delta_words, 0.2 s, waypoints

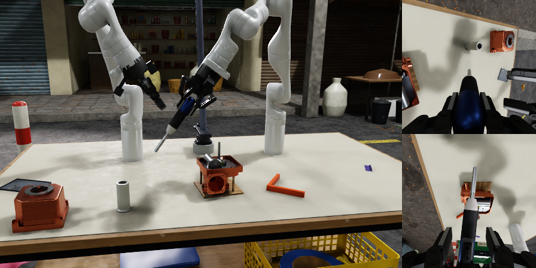R -133 186 1104, 55 83 9, -24 5 97, 50. L -45 203 1120, -56 82 -9, -81 -57 -13, 32. Camera 513, 0 25 97, 100 0 0

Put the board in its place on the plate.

R right 11 down 8 away 2 tipaway 3 cw 4 tipright 1 L up 1 tipaway 0 close 32
